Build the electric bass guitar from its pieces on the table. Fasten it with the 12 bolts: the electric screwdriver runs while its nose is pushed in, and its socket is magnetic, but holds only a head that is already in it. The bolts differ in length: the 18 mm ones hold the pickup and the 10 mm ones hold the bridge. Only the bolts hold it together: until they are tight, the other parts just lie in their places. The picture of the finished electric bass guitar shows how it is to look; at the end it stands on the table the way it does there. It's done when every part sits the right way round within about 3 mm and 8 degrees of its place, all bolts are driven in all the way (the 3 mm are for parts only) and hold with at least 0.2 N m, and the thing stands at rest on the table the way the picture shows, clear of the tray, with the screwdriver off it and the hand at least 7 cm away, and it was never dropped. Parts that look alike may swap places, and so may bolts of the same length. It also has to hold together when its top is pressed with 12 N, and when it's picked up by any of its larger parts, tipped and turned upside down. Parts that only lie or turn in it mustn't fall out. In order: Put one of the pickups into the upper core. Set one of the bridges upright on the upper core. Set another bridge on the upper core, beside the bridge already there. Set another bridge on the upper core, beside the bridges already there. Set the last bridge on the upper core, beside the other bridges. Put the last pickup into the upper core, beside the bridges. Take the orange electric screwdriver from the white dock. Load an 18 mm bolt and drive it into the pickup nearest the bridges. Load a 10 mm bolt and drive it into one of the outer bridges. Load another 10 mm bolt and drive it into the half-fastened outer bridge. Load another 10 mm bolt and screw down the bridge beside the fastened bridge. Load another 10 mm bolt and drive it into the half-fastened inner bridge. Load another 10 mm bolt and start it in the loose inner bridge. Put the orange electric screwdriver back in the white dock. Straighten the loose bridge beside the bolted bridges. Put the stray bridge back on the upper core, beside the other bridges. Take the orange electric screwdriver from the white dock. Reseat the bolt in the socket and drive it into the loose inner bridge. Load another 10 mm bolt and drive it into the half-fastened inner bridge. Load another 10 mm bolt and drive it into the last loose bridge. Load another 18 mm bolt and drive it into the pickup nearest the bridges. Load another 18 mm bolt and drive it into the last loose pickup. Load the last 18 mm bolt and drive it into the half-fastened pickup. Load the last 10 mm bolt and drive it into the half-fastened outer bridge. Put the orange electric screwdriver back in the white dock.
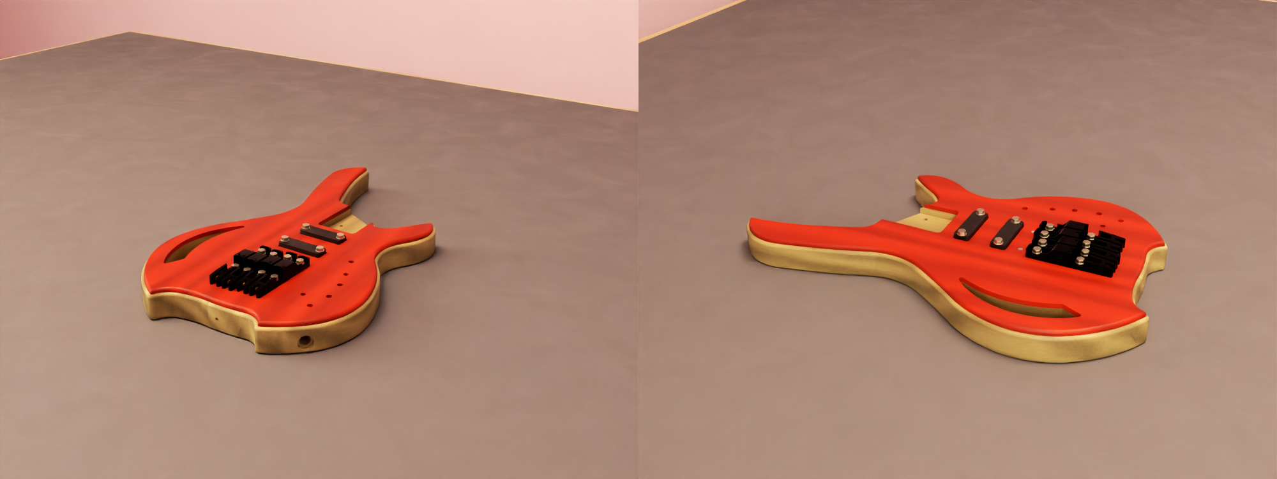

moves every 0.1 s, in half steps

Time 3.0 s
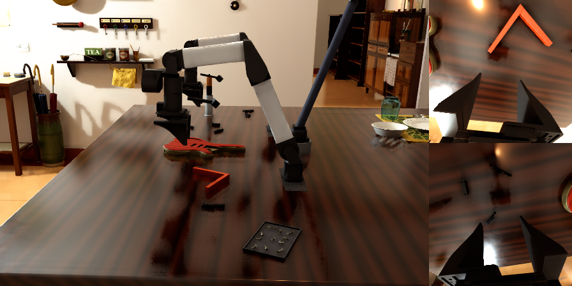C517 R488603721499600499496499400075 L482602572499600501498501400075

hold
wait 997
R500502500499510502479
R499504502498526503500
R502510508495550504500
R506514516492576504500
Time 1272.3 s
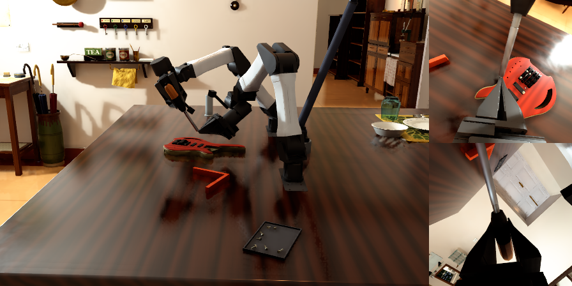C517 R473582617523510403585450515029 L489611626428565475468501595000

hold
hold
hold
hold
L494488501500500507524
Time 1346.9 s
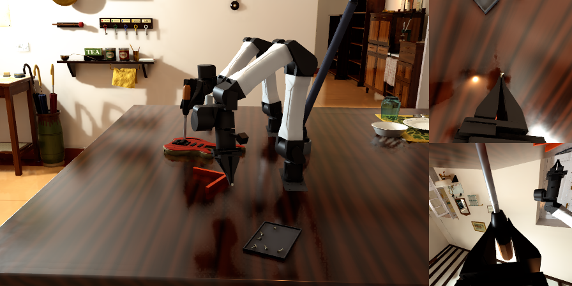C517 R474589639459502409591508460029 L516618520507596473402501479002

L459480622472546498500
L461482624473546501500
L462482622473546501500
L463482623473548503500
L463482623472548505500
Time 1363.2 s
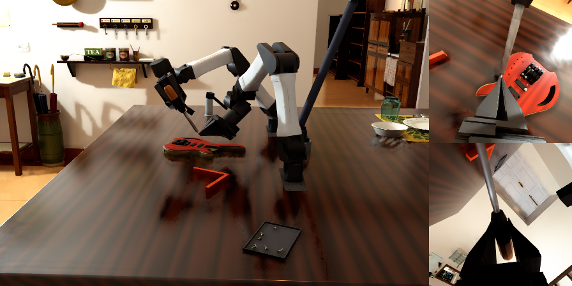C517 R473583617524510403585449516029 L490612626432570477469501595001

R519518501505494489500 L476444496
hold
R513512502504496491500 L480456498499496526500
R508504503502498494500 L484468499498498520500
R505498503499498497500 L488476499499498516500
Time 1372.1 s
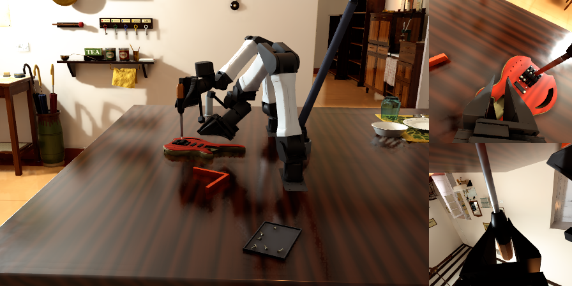C517 R469589644448508415585503448029 L489611625430567476468501595024

R490484508
R489482505
R492482502
hold
hold
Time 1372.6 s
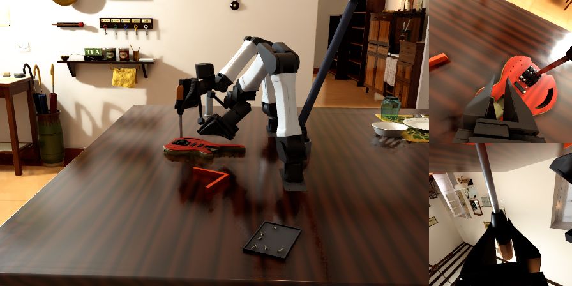C517 R468590645447507415585504447029 L489611625430567476468500595024

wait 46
R494478498
R494480498
R493482500
R491484499
R491484499
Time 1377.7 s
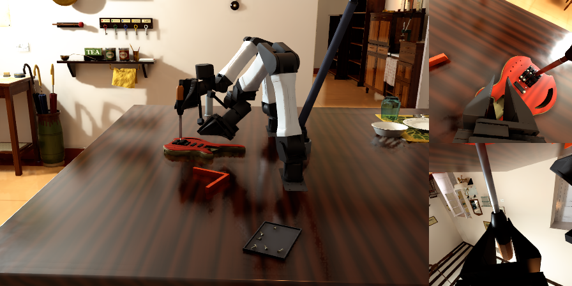C517 R468591645447507415585504447029 L489611626430567476468500595024

R491484499
R491484499
R493484500
R494484498
R494486498
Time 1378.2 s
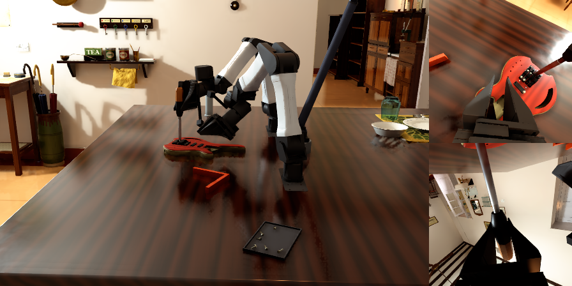C517 R467592645447507416585504447029 L489611626430567476468500595024

R495486497
R498486496
R498484496
R496482495
hold
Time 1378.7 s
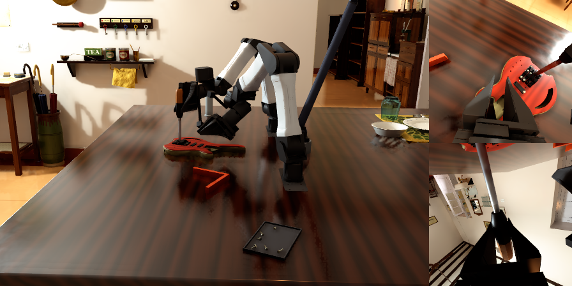C517 R467594645447506415585504447029 L489611626430567476468500595024

R495482497
hold
hold
hold
hold
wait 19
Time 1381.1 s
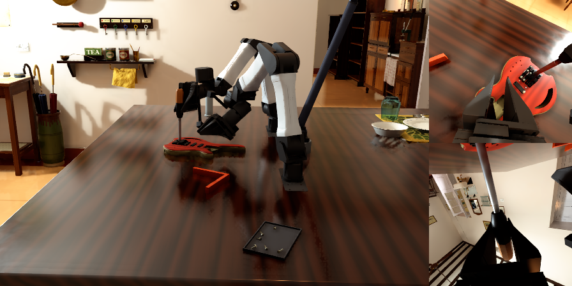C517 R468594645447506415585505448029 L489611626430567476468500595024

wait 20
R494482501
R493482503
hold
R496480502
R496480502
hold
R496480502 L502502501
R496480502
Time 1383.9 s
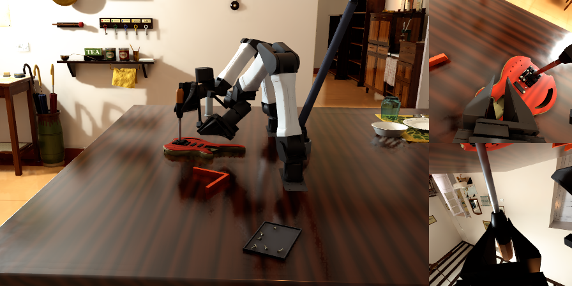C517 R467593645447505415585505448029 L489611626430567476468500595024

hold
hold
hold
hold
hold
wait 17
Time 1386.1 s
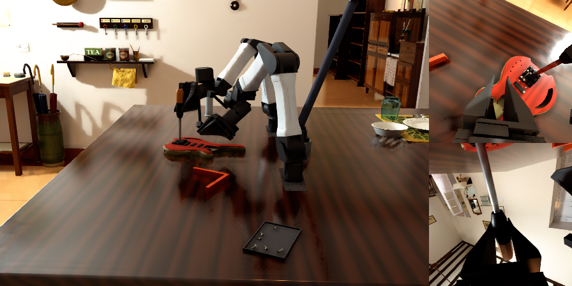C517 R467593645447505415585505448029 L489611626430567476468500595024

hold
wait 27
R496480502
hold
hold
R496480502
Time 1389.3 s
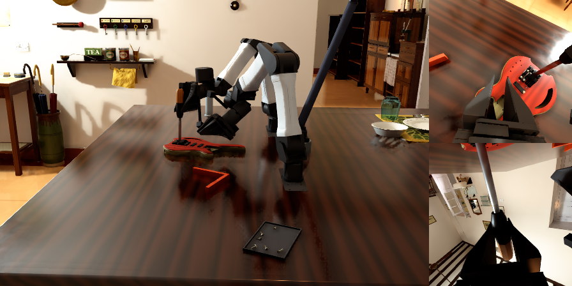C517 R467593646447505415585505448029 L489611626430567476468500595024

hold
hold
R496480502
hold
hold
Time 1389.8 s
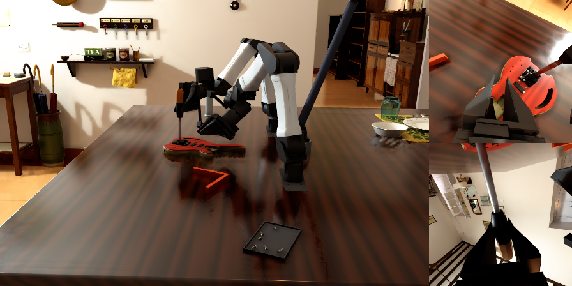C517 R468593646447505415585505448029 L489611626430567476468500595024

hold
hold
hold
hold
hold
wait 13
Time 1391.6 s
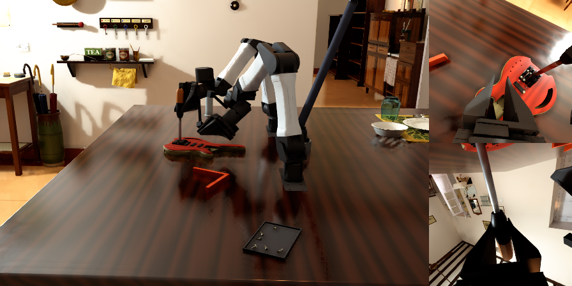C517 R468593646447505415585505448029 L489611626430567476468500595024

hold
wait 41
R494486501498502506500
R496494502499502504500
R496508502500502500500
R499526504503502492500
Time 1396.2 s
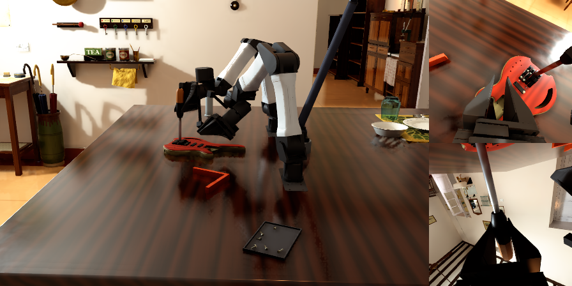C517 R468594646447505415585505448029 L489611626430567476468500595024

R504544505506502487500
R509562508509502480500
R513574509513502475500
R516580511512502472500
R516582511513502470500
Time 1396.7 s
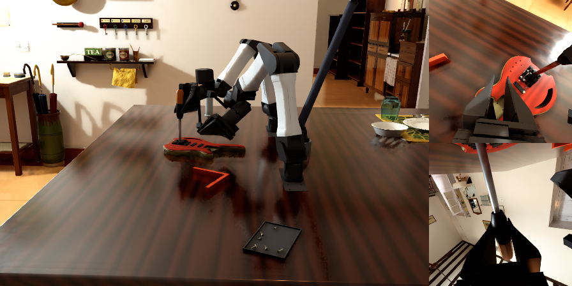C517 R468596646448505415585504448029 L489611626430567476468500595024

hold
hold
hold
hold
hold
